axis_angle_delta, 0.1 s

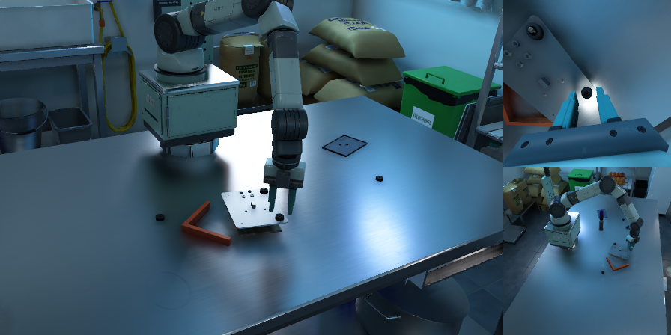R 554 2 69, 0 0 -100, 64 77 0, 35. Camera 1450 -645 749, -75 47 -46, 50 86 6

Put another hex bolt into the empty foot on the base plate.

position: -0.6 2.0 0.3; rotation: 0.00 0.00 -1.00 3.0
